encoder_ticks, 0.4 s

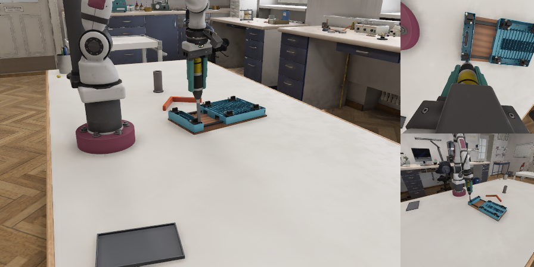R joints 14 7 131 -2 49 -138, 280 -36 915, 4 12 -99, 97 22 7, 33. Camera -106 -1009 1186, 35 86 -38, 93 -38 0
2203,2130,3536,2026,2602,480,33

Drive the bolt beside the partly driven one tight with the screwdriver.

2181,2174,3477,1977,2661,514,1
